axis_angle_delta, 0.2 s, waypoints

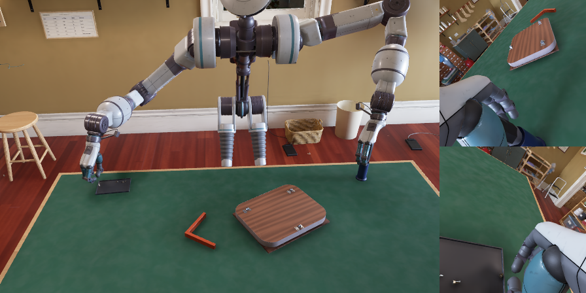R 445 -704 794, 0 0 -100, 94 -35 -1, 1, tips 24 43 133, 27 74 136, 9 55 93. L 461 500 872, 5 6 -100, -83 56 -1, 53, tips 22 -21 153, 34 -94 155, 9 -95 154. Base. Camera 1793 -144 1795, -85 0 -53, 2 100 -3

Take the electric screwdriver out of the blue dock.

right position: 0.0 0.0 0.0; gripper: 0.1; thumb: 0.0 0.1 0.0; index: 0.0 0.0 0.0; middle: 0.0 0.0 0.0
left position: 0.0 0.0 0.0; gripper: 5.6; thumb: 0.0 0.2 0.0; index: 0.0 -0.1 0.0; middle: 0.0 -0.2 0.0
base: 0.0 0.0 0.0
